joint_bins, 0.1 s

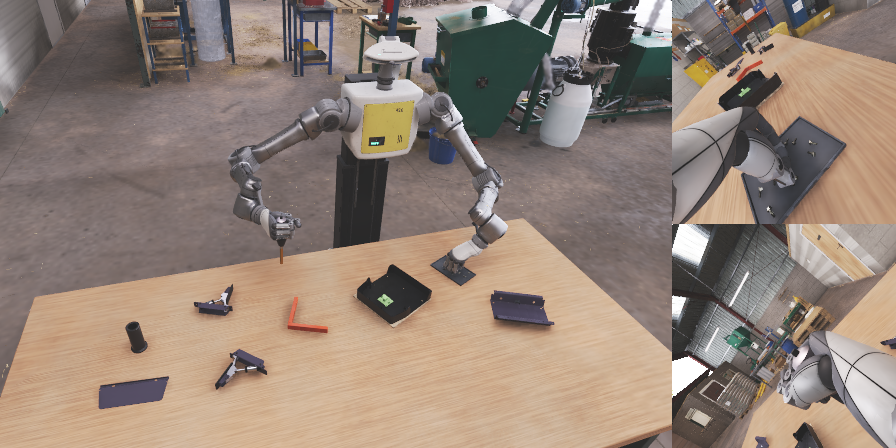R joints -6 63 17 103 133 -33 27, 584 -471 1080, 35 94 1, 94 -35 0, 0, tips 22 61 117, 21 38 77, 6 37 77, -10 33 71. L joints 34 32 -37 92 75 -75 -43, 594 124 766, -9 -1 -100, -8 100 -1, 0, tips 19 -45 123, 20 -56 123, 7 -47 73, -11 -44 65. Torso joints 730. Base. Camera 1674 -729 1892, -77 26 -58, 29 95 4

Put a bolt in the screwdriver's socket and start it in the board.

128 128 128 128 128 128 128 0 128 128 128 128 128 128 128 128 128 128 128 128 128 128 128 129 128 127 129 0 128 129 128 127 127 128 128 128 127 128 128 127 128 128 128 128
